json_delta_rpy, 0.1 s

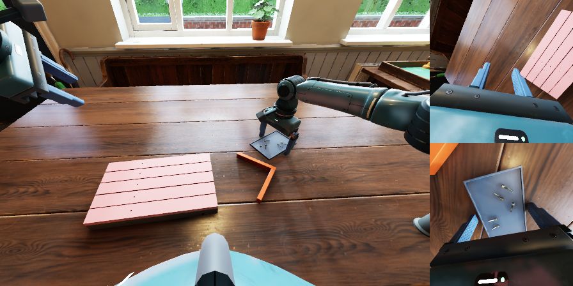R 585 -218 13, 1 1 -100, 83 56 1, 110. L 452 298 277, 63 -11 -77, -74 -38 -56, 48. Base. Head 0 42. Camera 113 0 433, 74 0 -67, 0 -100 0

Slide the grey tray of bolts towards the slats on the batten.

{"right": {"position": {"x": 0.1, "y": -0.1, "z": 9.7}}}
